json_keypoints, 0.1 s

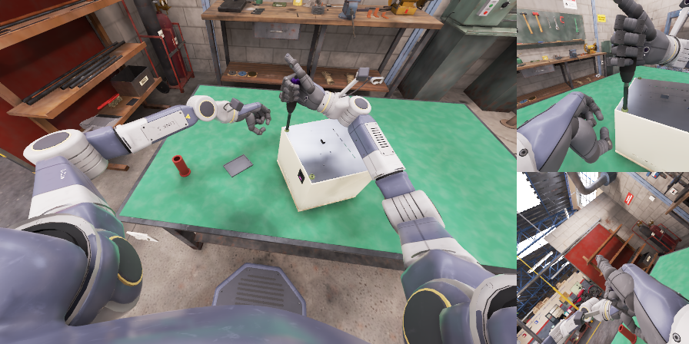R 563 18 1133, -50 86 12, 86 47 19, 0, tips 65 95 80, 22 34 63, 6 31 58, -11 27 52, -28 40 70. L 592 40 967, -3 -61 -79, -90 35 -24, 6, tips 18 -32 106, 18 -62 108, 6 -43 74, -10 -40 66, -21 -39 59. Base. Camera 105 10 1383, 57 7 -82, 13 -99 0
{"right": {"points": [622.1, -85.7, 1119.2, 553.9, 12.8, 1131.5, 571.1, 22.2, 1135.3], "thumb": [65.2, 95.1, 79.8], "index": [21.9, 34.3, 63.4], "middle": [5.8, 30.8, 58.1], "ring": [-11.1, 27.5, 52.3], "little": [-27.9, 40.2, 69.5]}, "left": {"points": [595.5, 113.1, 1062.5, 580.9, 44.6, 964.2, 604.0, 35.5, 970.4], "thumb": [17.7, -31.9, 106.4], "index": [17.9, -61.8, 107.8], "middle": [6.4, -43.2, 74.5], "ring": [-9.8, -39.9, 66.4], "little": [-20.9, -38.7, 59.3]}, "base": [0.0, 0.0, 0.000]}

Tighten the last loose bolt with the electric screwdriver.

{"right": {"points": [622.9, -85.7, 1114.1, 555.1, 12.9, 1127.7, 572.4, 22.2, 1131.4], "thumb": [64.5, 95.6, 79.3], "index": [21.8, 35.6, 61.5], "middle": [5.6, 32.9, 57.7], "ring": [-11.5, 28.9, 50.9], "little": [-28.0, 40.6, 68.4]}, "left": {"points": [595.9, 112.8, 1062.4, 581.1, 44.5, 964.0, 604.4, 35.3, 970.2], "thumb": [16.9, -31.6, 106.8], "index": [17.4, -61.7, 107.7], "middle": [6.4, -43.2, 74.2], "ring": [-9.8, -40.4, 65.9], "little": [-20.7, -38.6, 59.2]}, "base": [0.0, 0.2, 0.000]}
